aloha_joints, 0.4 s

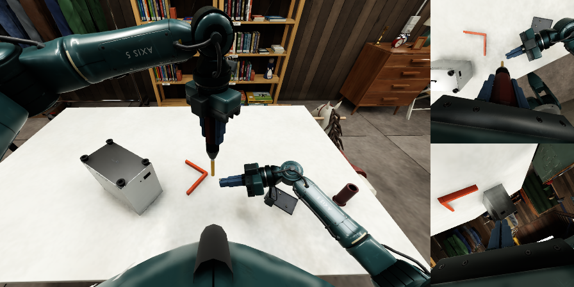R joints 16 28 -30 95 -79 62 -55, 420 -30 166, 3 96 -27, -94 12 32, 2. L joints 101 15 -83 94 -79 99 38, 418 4 371, 0 1 -100, -68 -74 -1, 34. Torso joints 458. Base. Camera 112 -1 631, 73 -1 -69, -1 -100 0
[1.754, 0.265, -1.453, 1.646, -1.380, 1.722, 0.659, 0.31, 0.286, 0.488, -0.521, 1.659, -1.376, 1.089, -0.966, 0.02, 0.458, 0.000, 0.000, 0.000]

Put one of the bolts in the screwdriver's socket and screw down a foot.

[1.757, 0.264, -1.452, 1.645, -1.378, 1.725, 0.658, 0.00, 0.279, 0.406, -0.497, 1.610, -1.318, 1.128, -1.366, 0.00, 0.458, 0.000, 0.000, 0.000]
